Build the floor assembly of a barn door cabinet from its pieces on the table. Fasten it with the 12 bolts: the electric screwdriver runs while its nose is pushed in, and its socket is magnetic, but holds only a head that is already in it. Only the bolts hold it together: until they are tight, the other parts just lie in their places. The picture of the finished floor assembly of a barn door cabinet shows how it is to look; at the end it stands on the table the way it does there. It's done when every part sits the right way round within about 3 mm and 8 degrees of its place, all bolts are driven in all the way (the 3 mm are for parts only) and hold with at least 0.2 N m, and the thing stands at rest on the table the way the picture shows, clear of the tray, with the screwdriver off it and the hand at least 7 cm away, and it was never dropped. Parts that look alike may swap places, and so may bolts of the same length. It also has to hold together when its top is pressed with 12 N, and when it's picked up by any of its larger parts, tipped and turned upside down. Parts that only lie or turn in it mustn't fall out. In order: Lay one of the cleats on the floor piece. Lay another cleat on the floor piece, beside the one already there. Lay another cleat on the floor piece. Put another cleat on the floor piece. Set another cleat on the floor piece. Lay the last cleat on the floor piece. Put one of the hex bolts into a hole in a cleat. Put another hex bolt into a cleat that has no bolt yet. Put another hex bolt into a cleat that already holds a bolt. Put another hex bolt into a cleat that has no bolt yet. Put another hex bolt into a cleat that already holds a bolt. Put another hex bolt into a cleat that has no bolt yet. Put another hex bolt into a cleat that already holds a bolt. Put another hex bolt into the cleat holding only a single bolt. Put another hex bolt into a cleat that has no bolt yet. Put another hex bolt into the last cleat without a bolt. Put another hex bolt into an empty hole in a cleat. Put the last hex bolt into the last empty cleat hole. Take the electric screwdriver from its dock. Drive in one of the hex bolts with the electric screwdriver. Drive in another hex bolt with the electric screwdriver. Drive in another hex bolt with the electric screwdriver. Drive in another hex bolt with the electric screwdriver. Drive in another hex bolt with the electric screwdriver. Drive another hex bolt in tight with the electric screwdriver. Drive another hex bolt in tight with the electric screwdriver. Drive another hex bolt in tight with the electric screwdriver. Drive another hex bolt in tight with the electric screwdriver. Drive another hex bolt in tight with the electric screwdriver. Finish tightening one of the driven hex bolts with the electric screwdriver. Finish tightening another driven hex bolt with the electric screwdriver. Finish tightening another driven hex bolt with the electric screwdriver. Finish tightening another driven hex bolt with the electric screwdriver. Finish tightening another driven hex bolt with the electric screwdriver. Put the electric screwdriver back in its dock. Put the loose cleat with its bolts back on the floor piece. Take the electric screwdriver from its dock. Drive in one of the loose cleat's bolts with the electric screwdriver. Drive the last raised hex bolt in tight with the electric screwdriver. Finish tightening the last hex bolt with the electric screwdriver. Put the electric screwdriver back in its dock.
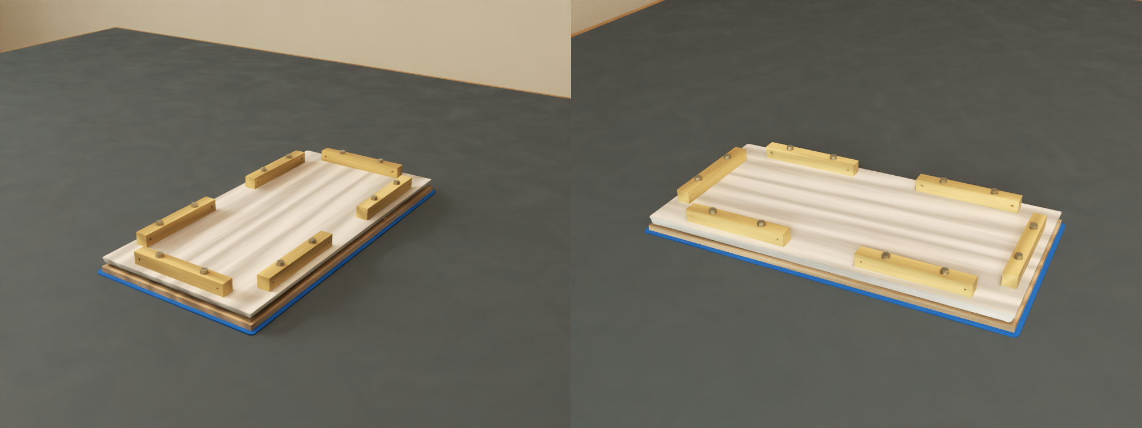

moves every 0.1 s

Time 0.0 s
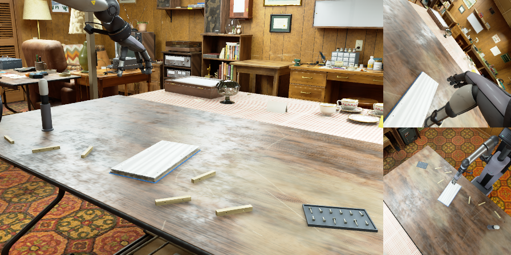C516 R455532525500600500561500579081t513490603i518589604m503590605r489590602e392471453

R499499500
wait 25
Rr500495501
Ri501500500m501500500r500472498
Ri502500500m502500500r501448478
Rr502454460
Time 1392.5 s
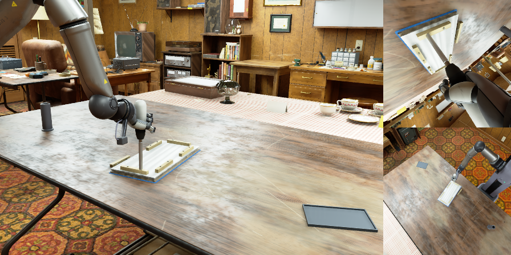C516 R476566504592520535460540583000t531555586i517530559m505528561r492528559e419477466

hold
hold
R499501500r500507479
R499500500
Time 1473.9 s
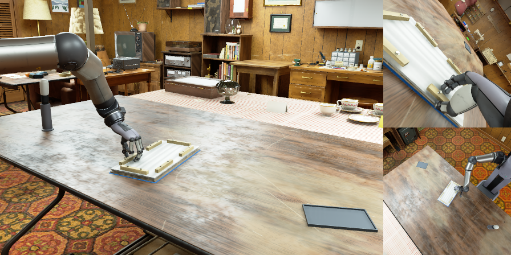C516 R452599525500600499586500450027t512519604i521559606m505558605r492534554e425513474

Ri499501500m500501500
R499498500r500499501
R499494499
R501487498
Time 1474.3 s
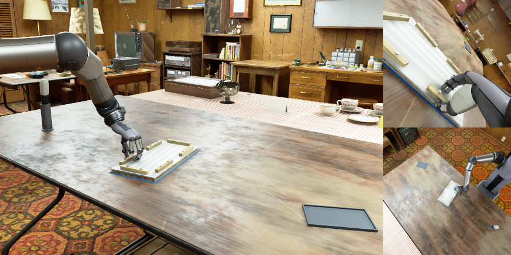C516 R452599525500600499586500450026t512520604i520559606m505558605r492534555e425513474

R506477495
R511471493
R514470491e504489481
R512476492
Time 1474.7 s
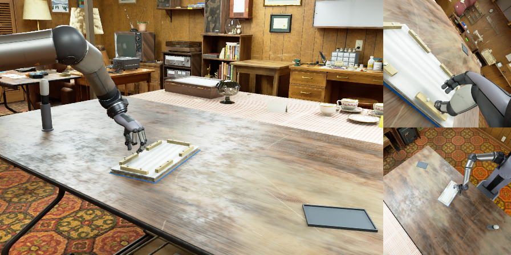C516 R455590523500600500587500450026t512520604i520559606m505558605r492533556e426509470

R508484495
hold
hold
hold
hold
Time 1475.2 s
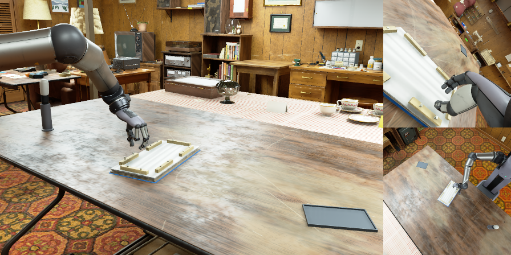C516 R457587522500600499586500450026t512520604i520559606m505558605r492533556e426508468

hold
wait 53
B501504500
B502514500
B503526500
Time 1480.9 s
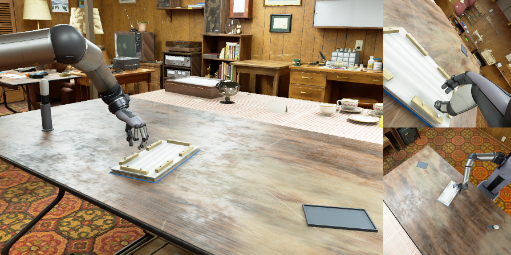C516 R455588524499600500586500450026t512520604i520559606m505558605r492533556e425508469

B505538500
B506548501
B507556501
B508562501
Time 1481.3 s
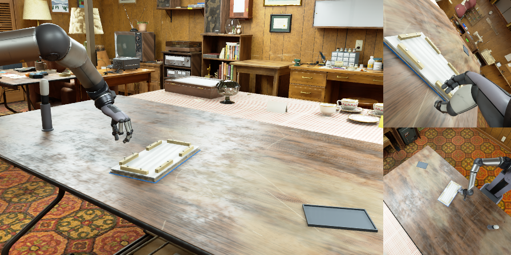C516 R440587540500600499587500450026t512520604i520559606m505558605r492533556e411508483

B509567501
B509569501
B509568501
B509565500
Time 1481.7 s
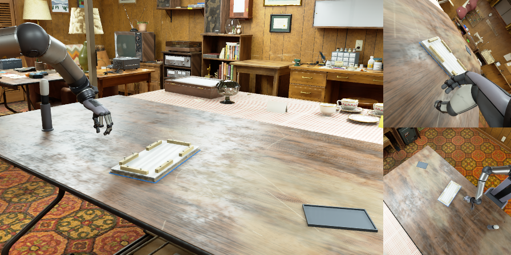C516 R422587558500600499587500450026t512520604i520559606m505558605r492533556e391508503

B508560500
B507554501
B506545501
B504535500
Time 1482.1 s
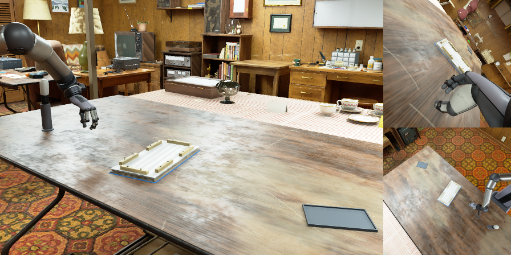C516 R404587575500600499587500450026t512520604i520559606m505558605r492533556e375508519

B503523500
B501511500
hold
R501500498
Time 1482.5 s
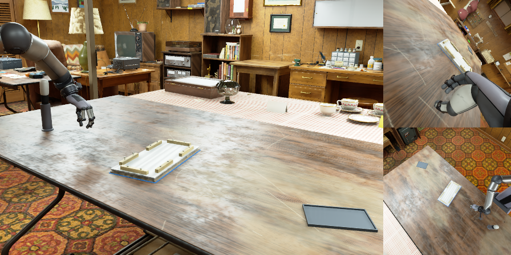C516 R401587578500600499587500450026t512520604i520559606m505558605r492533556e370508523

hold
hold
hold
hold
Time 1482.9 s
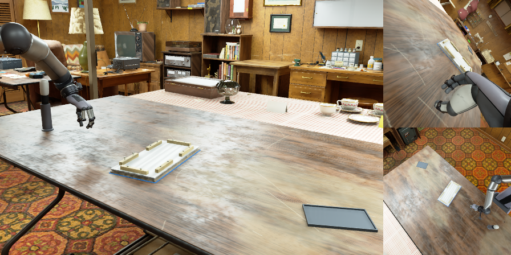C516 R401587578500600499587500450026t512520604i520559606m505558605r492533556e371508523

hold
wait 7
Rt500497501i500504501m500502500r500500501
Rt500488502i500514502m500510502r500499511
Rt500478500i499523500m499519501r499509533
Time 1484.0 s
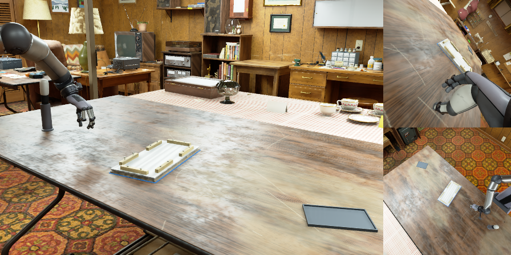C516 R401588578500600499587500450041t512512606i520568607m505565607r492532563e371508523

Rt500475498i498522498m499521501r497540545
Rt500481497i498516497m498521498r498554533
Ri499509498m499514498r499541514
Rr500520500
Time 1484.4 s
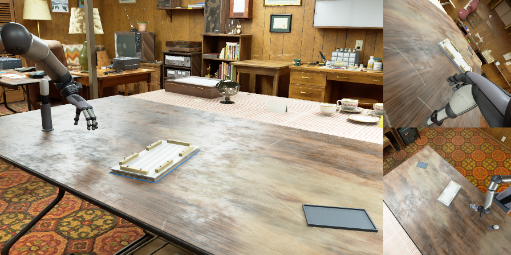C516 R401588578500600499587500450081t512491604i518588605m503587606r489580604e371508523

Rr500510498
hold
R498499499500499500500
R495499497499496501500
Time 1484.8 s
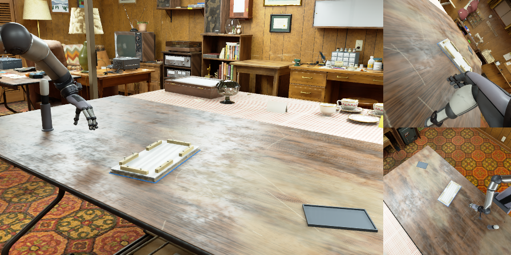C516 R401588578500600499587500451081t512490603i518589604m503590605r489590602e371508523

R492498494497492502500
R488497490495487504500
R484496487493483504500
R481495485491480505500
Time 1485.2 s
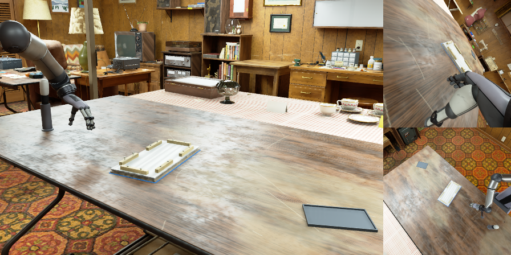C516 R398587574496600494593501463081t512490603i518589604m503590605r489590602e371507520

R478495486490479505500
R477495488489478505500
R475495491489478505500
R473494493489477504500
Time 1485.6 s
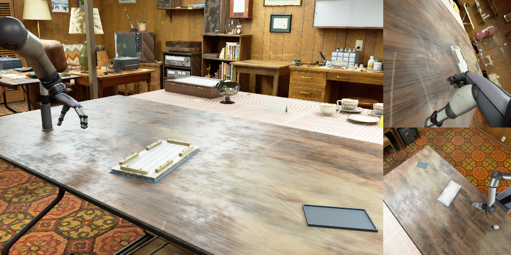C516 R391586570494598481599503486081t512490603i518589604m503590605r489590602e371504515

R471494494489477503500
R470493496489477503500
R469493497489478502500
R468493498489478502500
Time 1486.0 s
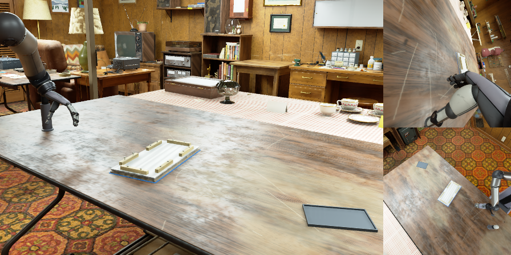C516 R382584569497595469599506510081t512490603i518589604m503590605r489590602e371501515

R467492499489478501500
R466492501488478500500e496492510
R465492503488478499500
R465493505488478499500
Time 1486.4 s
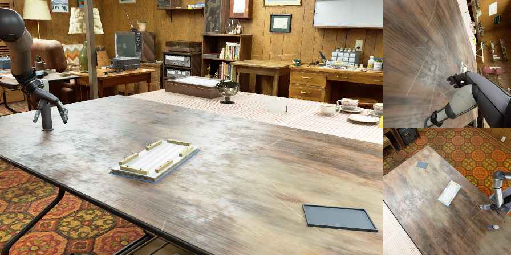C516 R372581568506590458594509532081t512490603i518589604m503590605r489590602e369499518

R464494506489478499500
R464494508489477498500
R464494508489477497500
R465494509489477496500
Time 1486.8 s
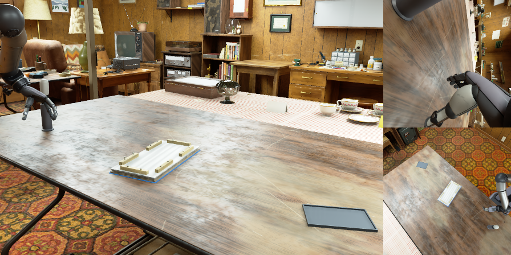C516 R361579570520585450584512553081t512490603i518589604m503590605r489590602e366496525

R465494510489478496500
R465493512489478496500
R466493513490478495500
R466493513490478494500e482495531
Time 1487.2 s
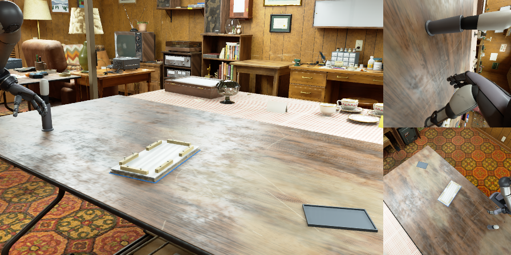C516 R353577573534578448571515568081t512490603i518589604m503590605r489590602e361493535

R467494513491478494500
R467494514491478493500
R468495515491478493500
R469495516491478492500
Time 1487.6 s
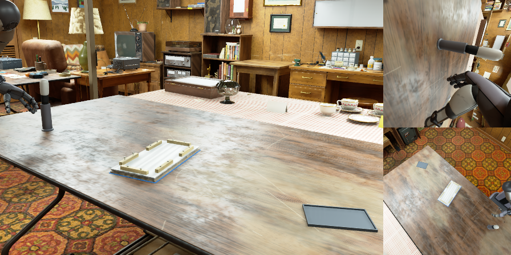C516 R342575578554569451552518583081t512490603i518589604m503590605r489590602e355491545

R471495517492478492500
R472495517493477491500
R474495518493477491500
R475495519494477490500
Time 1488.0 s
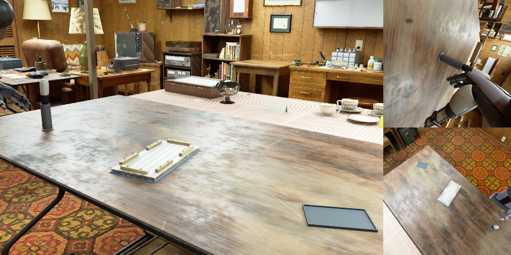C516 R335573584571559461532522592081t512490603i518589604m503590605r489590602e347490553

R477495519494478490500
R479496519495478490500e477499516
R482496519495478489500
R484496519496478489500
